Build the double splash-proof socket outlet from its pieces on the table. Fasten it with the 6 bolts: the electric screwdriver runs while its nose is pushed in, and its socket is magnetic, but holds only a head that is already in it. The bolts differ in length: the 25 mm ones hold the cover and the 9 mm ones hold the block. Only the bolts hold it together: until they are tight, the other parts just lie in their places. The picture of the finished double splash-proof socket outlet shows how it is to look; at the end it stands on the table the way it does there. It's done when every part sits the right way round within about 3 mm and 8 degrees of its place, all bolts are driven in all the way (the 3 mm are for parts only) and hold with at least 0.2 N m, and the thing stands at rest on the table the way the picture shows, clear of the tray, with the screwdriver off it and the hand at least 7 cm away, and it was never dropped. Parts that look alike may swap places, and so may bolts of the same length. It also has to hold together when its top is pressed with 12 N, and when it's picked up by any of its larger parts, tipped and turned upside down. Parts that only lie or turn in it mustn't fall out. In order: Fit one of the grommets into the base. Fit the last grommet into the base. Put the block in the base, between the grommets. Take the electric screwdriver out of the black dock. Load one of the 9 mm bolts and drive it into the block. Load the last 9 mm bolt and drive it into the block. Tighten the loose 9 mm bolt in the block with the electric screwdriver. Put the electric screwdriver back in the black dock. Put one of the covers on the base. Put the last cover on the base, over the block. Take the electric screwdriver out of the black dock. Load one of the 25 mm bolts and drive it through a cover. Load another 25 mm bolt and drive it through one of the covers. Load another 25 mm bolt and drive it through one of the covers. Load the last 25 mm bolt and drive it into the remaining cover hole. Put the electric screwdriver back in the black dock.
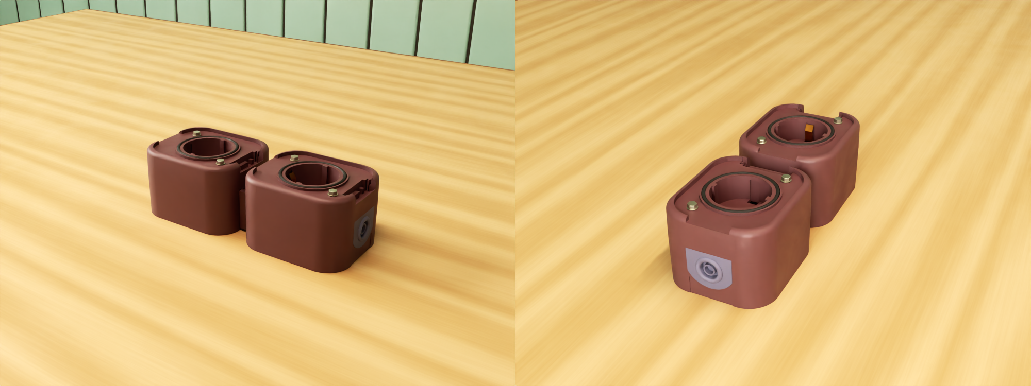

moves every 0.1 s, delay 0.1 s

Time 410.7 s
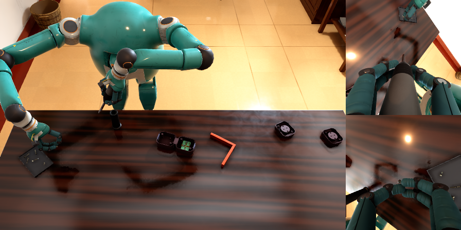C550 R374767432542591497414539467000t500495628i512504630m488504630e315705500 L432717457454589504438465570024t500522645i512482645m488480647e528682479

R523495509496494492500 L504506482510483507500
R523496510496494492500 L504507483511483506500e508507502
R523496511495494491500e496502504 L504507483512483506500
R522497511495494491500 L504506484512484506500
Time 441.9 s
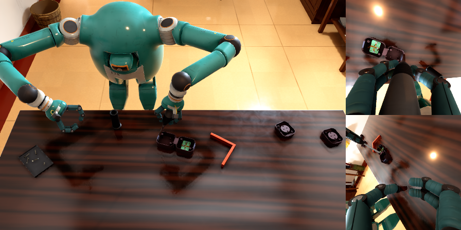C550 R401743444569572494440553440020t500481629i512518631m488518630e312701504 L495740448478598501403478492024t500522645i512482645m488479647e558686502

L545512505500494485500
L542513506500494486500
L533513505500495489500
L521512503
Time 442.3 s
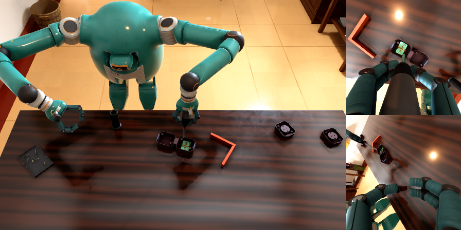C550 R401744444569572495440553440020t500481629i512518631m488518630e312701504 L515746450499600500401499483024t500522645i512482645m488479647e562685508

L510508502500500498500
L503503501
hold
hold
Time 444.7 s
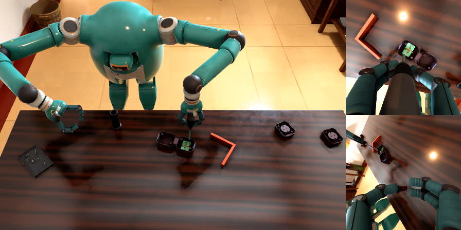C550 R401744444569572495440553440020t500481629i512518631m488518630e312701504 L519749451502600500402502482024t500522645i512482645m488480647e563685510

hold
hold
hold
hold
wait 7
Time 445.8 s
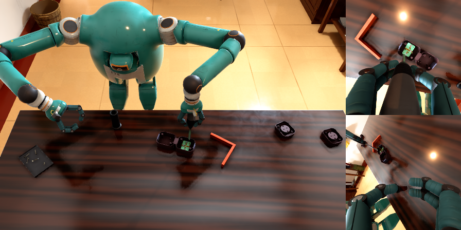C550 R401744444569572495440553440020t500481629i512518631m488518630e312701504 L519749451502600500402502482024t500522645i512482645m488480647e563685510

hold
hold
hold
hold
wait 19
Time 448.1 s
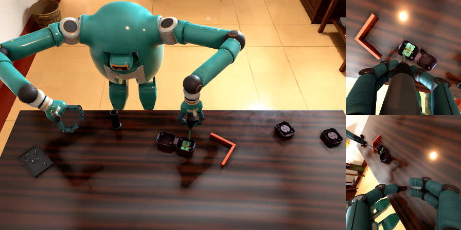C550 R401744444569572495440553440020t500481629i512518631m488518630e312701504 L519749451502600500402502482024t500522645i512482645m488480647e563685510

hold
Lm500515494
hold
hold
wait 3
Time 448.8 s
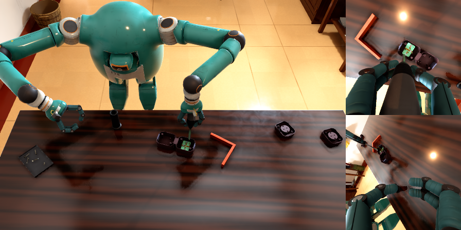C550 R401744444569572495440553440020t500481629i512518631m488518630e312701504 L519749451502600500402502482024t500522645i512482645m488480646e563685510

hold
hold
hold
hold
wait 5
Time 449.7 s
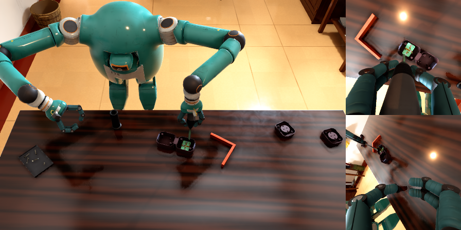C550 R401744444569572495440553440020t500481629i512518631m488518630e312701504 L519749451502600500402502482024t500522645i512482645m488480646e563685510

hold
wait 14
Lm500515495
hold
hold
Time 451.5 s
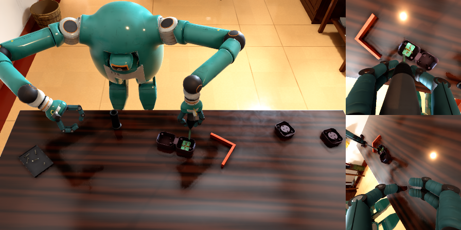C550 R401744444569572495440553440020t500481629i512518631m488518630e312701504 L519749451502600500402502482024t500522645i512482645m488480646e563685510

hold
hold
hold
hold
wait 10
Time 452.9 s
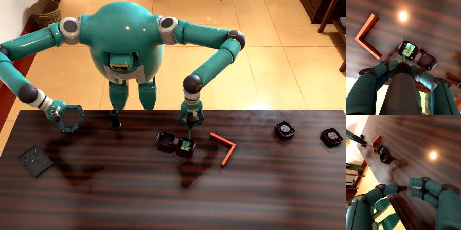C550 R401744444569572495440553440020t500481629i512518631m488518630e312701504 L519749451502600500402502482024t500522645i512482645m488480646e563685510

hold
hold
hold
hold
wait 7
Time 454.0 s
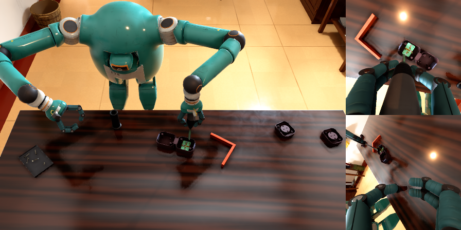C550 R401744444569572495440553440020t500481629i512518631m488518630e312701504 L519749451502600500402502482024t500522645i512482645m488480646e563685510

hold
hold
hold
hold
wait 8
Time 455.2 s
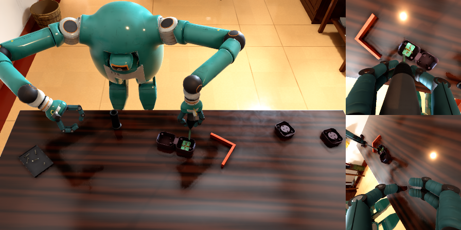C550 R401744444569572495440553440020t500481629i512518631m488518630e312701504 L519749451502600500402502482024t500522645i512482645m488480646e563685510

hold
hold
hold
hold
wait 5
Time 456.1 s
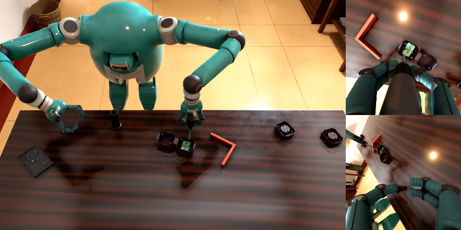C550 R401744444569572495440553440020t500481629i512518631m488518630e312701504 L519749451502600500402502482024t500522645i512482645m488480646e563685510

hold
hold
hold
hold
hold
hold
hold
hold
Li500512496
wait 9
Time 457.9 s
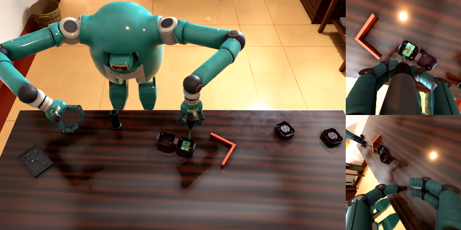C550 R401744444569572495440553440020t500481629i512518631m488518630e312701504 L519749451502600500402502482024t500522645i512482645m488480646e563685510

hold
hold
hold
hold
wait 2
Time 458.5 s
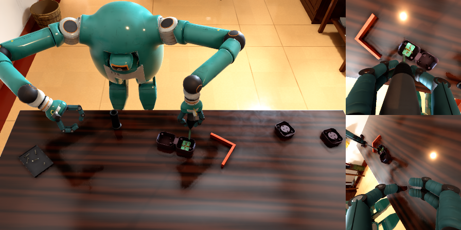C550 R401744444569572495440553440020t500481629i512518631m488518630e312701504 L519749451502600500402502482024t500522645i512482645m488480646e563685510

hold
hold
hold
hold
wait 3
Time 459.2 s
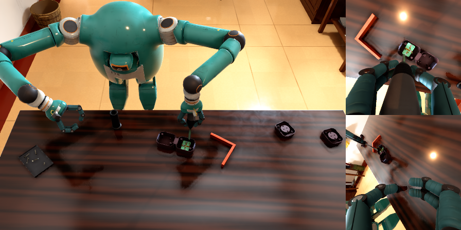C550 R401744444569572495440553440020t500481629i512518631m488518630e312701504 L519749451502600500402502482024t500522645i512482645m488480646e563685510

hold
hold
hold
hold
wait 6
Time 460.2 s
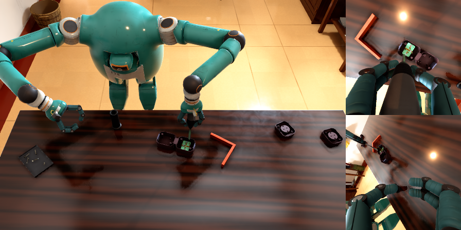C550 R401744444569572495440553440020t500481629i512518631m488518630e312701504 L519749451502600500402502482024t500522645i512482645m488480646e563685510

hold
hold
hold
hold
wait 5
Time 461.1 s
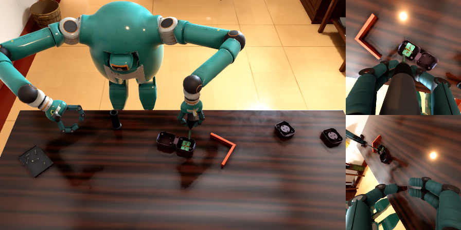C550 R401744444569572495440553440020t500481629i512518631m488518630e312701504 L519749451502600500402502482024t500522645i512482645m488480646e563685510

hold
hold
hold
hold
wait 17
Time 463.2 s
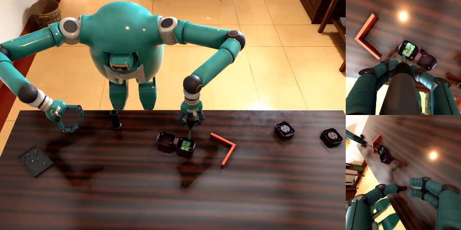C550 R401744444569572495440553440020t500481629i512518631m488518630e312701504 L519749451502600500402502482024t500522645i512482645m488480646e563685510

hold
hold
hold
hold
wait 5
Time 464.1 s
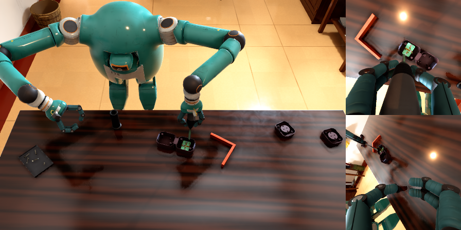C550 R401744444569572495440553440020t500481629i512518631m488518630e312701504 L519749451502600500402502482024t500522645i512482645m488480646e563685510

hold
hold
hold
hold
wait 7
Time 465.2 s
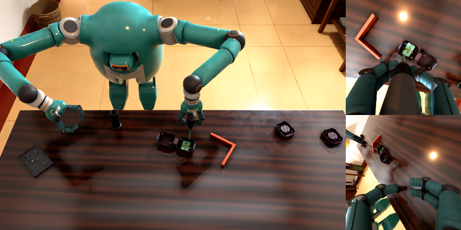C550 R401744444569572495440553440020t500481629i512518631m488518630e312701504 L519749451502600500402502482024t500522645i512482645m488480646e563685510

hold
hold
hold
hold
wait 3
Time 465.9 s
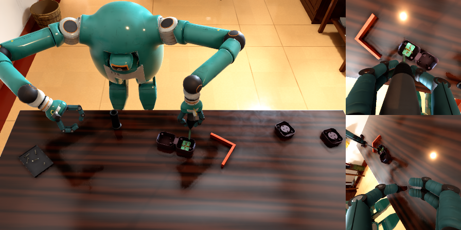C550 R401744444569572495440553440020t500481629i512518631m488518630e312701504 L519749451502600500402502482024t500522645i512482645m488480646e563685510

hold
hold
hold
hold
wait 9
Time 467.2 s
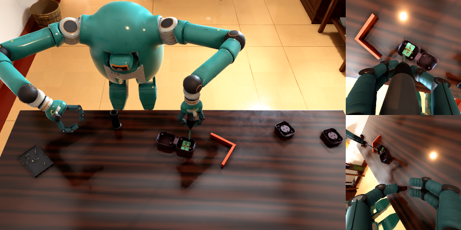C550 R401744444569572495440553440020t500481629i512518631m488518630e312701504 L519749451502600500402502482024t500522645i512482645m488480646e563685510

hold
hold
hold
hold
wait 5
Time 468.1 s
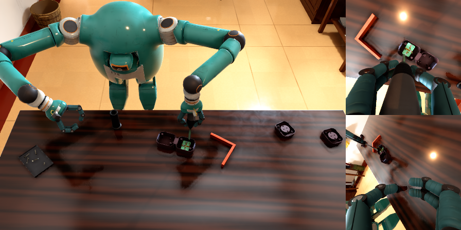C550 R401744444569572495440553440020t500481629i512518631m488518630e312701504 L519749451502600500402502482024t500522645i512482645m488480646e563685510

hold
hold
hold
hold
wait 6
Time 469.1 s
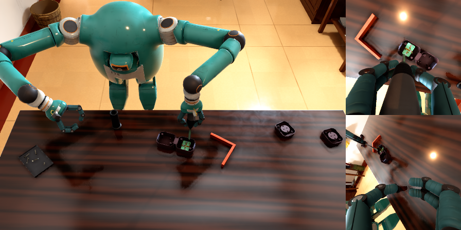C550 R401744444569572495440553440020t500481629i512518631m488518630e312701504 L519749451502600500402502482024t500522645i512482645m488480646e563685510

hold
hold
hold
hold
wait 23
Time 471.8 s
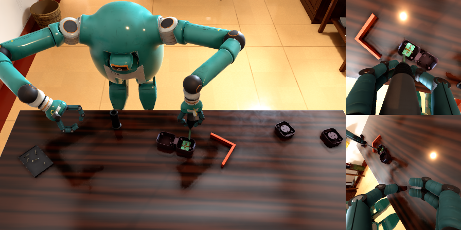C550 R401744444569572495440553440020t500481629i512518631m488518630e312701504 L519749451502600500402502482024t500522645i512482645m488480646e563685510

hold
hold
hold
hold
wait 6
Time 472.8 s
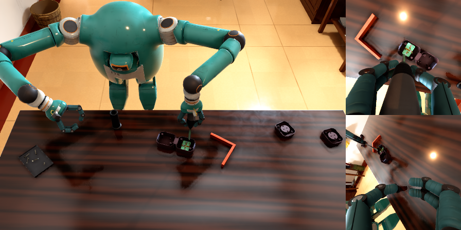C550 R401744444569572495440553440020t500481629i512518631m488518630e312701504 L519749451502600500402502482024t500522645i512482645m488480646e563685510

hold
hold
hold
hold
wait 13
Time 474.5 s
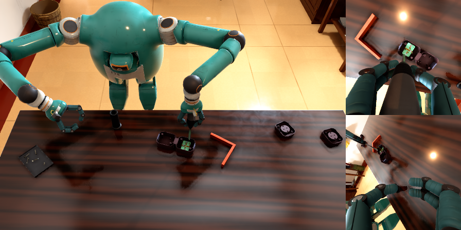C550 R401744444569572495440553440020t500481629i512518631m488518630e312701504 L519749451502600500402502482024t500522645i512482645m488480646e563685510

hold
hold
hold
hold
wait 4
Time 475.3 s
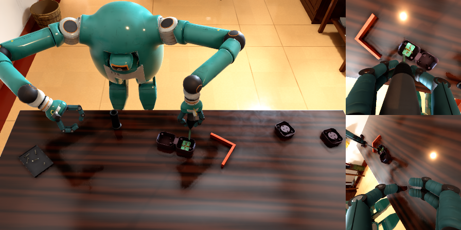C550 R401744444569572495440553440020t500481629i512518631m488518630e312701504 L519749451502600500402502482024t500522645i512482645m488480646e563685510

hold
hold
hold
hold
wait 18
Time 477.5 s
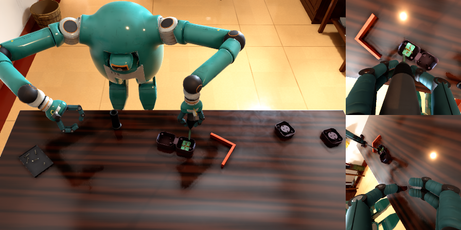C550 R401744444569572495440553440020t500481629i512518631m488518630e312701504 L519749451502600500402502482024t500522645i512482645m488480646e563685510

hold
hold
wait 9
Li500513495
hold
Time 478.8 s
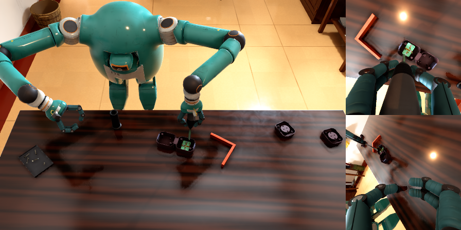C550 R401744444569572495440553440020t500481629i512518631m488518630e312701504 L519749451502600500402502482024t500522645i512482645m488480646e563685510

hold
hold
hold
hold
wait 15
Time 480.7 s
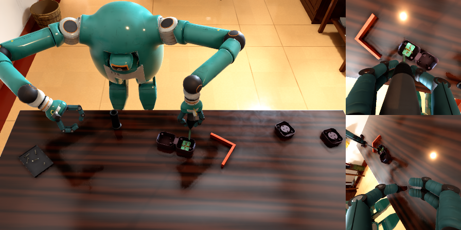C550 R401744444569572494440553440020t500481629i512518631m488518630e312701504 L519749451502600500402502482024t500522645i512482645m488480646e563685510

hold
hold
hold
hold
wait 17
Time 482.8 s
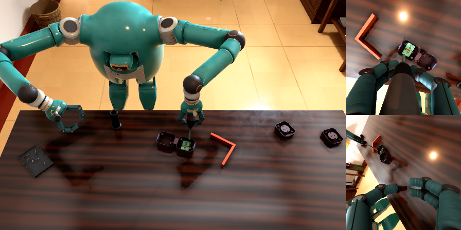C550 R401744444569572495440553440020t500481629i512518631m488518630e312701504 L519749451502600500402502482024t500522645i512482645m488480646e563685510

hold
hold
hold
hold
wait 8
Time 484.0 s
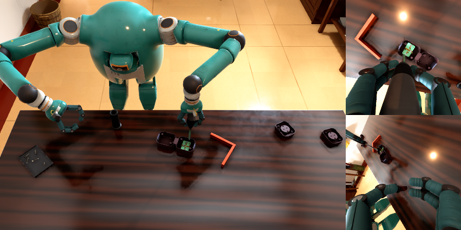C550 R401744444569572495440553440020t500481629i512518631m488518630e312701504 L519749451502600500402502482024t500522645i512482645m488480646e563685510

hold
hold
hold
hold
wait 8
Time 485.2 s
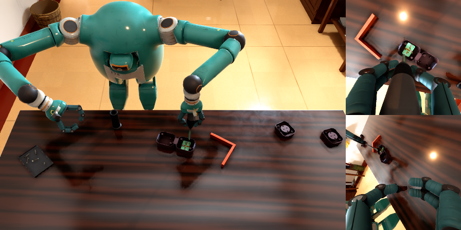C550 R401744444569572494440553440020t500481629i512518631m488518630e312701504 L519749451502600500402502482024t500522645i512482645m488480646e563685510

hold
hold
hold
hold
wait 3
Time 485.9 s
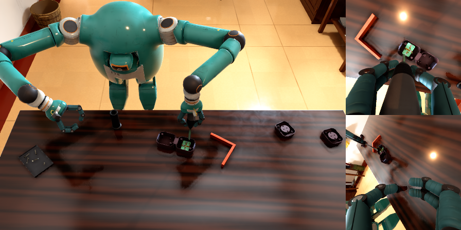C550 R401744444569572495440553440020t500481629i512518631m488518630e312701504 L519749451502600500402502482024t500522645i512482645m488480646e563685510

hold
hold
hold
hold
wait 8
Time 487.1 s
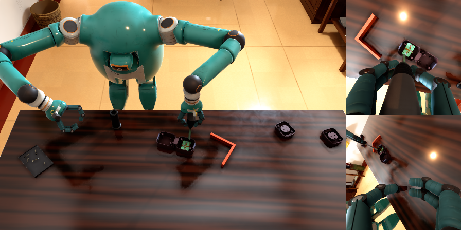C550 R401744444569572495440553440020t500481629i512518631m488518630e312701504 L519749451502600500402502482024t500522645i512482645m488480646e563685510

hold
hold
hold
hold
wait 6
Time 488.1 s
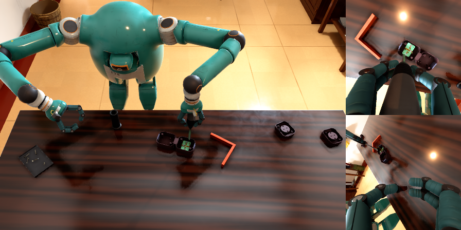C550 R401744444569572495440553440020t500481629i512518631m488518630e312701504 L519749451502600500402502482024t500522645i512482645m488480646e563685510

hold
hold
hold
hold
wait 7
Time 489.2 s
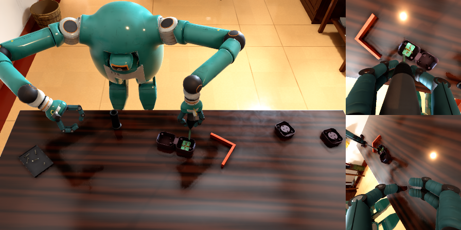C550 R401744444569572495440553440020t500481629i512518631m488518630e312701504 L519749451502600500402502482024t500522645i512482645m488480646e563685510

hold
hold
hold
hold
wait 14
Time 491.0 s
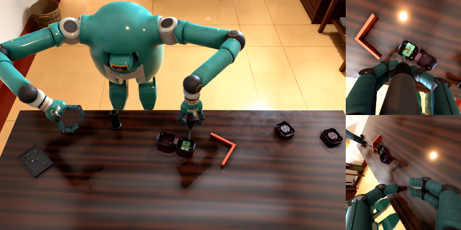C550 R401744444569572495440553440020t500481629i512518631m488518630e312701504 L519749451502600500402502482024t500522645i512482645m488480646e563685510

hold
hold
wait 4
L500500500
L500501500
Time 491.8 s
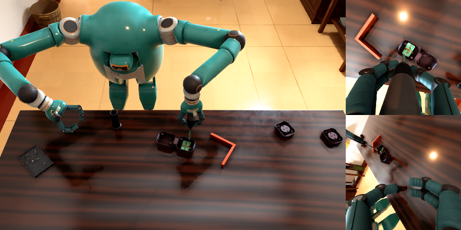C550 R401744444569572495440553440020t500481629i512518631m488518630e312701504 L519749451502600500402502482024t500522645i512482645m488480646e563685510

L501504499
L501506499
L501507499
L500507500
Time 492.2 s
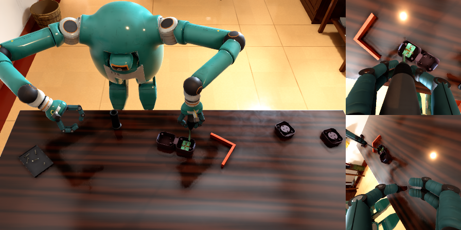C550 R401744444569572495440553440020t500481629i512518631m488518630e312701504 L520751450502600500402502482024t500522645i512482645m488480646e563686509

L500506500
L500505500
L500504500
L500504500
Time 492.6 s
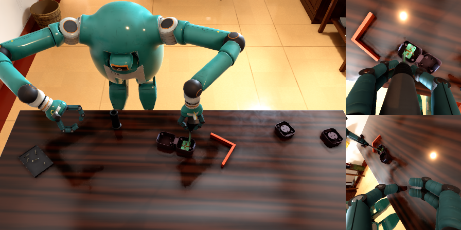C550 R401744444569572495440553440020t500481629i512518631m488518630e312701504 L520754450502600500402502482024t500522645i512482645m488480646e563687509

L500503500
L500502500
L500502500
L500503500
hold
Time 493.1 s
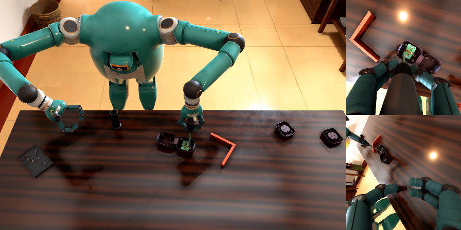C550 R401744445569572494440553440020t500481629i512518631m488518630e312701504 L520756450502600500402502482024t500522645i512482645m488480646e563688509

hold
hold
hold
hold
hold
hold
hold
hold
hold
hold
hold
hold
Li500512496
hold
hold
hold
hold
hold
hold
hold
hold
hold
hold
hold
hold
hold
hold
hold
hold
hold
hold
hold
hold
hold
hold
hold
hold
hold
hold
hold
hold
Lt500482493
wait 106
L500501501
L500499501
L501497501
L501496500
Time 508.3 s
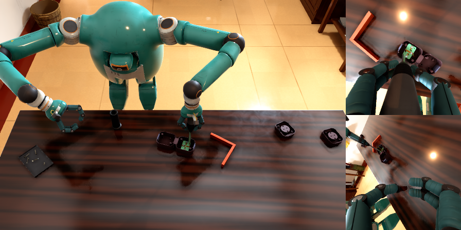C550 R401744445569572494440553440020t500481629i512518631m488518630e312701504 L520755450503600500402502482024t500522645i512482645m488480646e563688509

L500496500
L500498500
L500501500
L499502499
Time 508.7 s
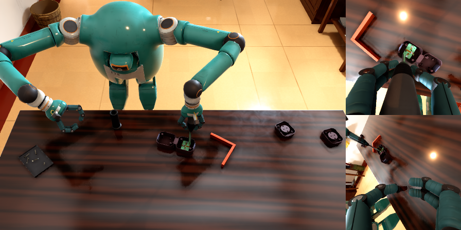C550 R401743444569572494440553440020t500481629i512518631m488518630e312701504 L520755450502600500402502482024t500522645i512482645m488479646e564687509

L499502500
L500502500
hold
L500502500
hold
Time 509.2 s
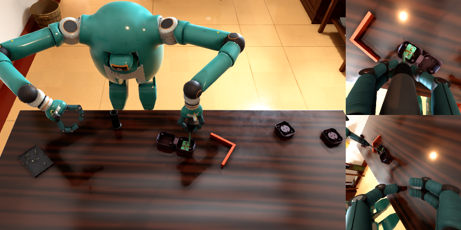C550 R401744445569572494440553440020t500481629i512518631m488518630e312701504 L520756450502600500402502482024t500522645i512482645m488479646e563688509

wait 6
L500499501
L500496501
L500494501
L500491500
hold
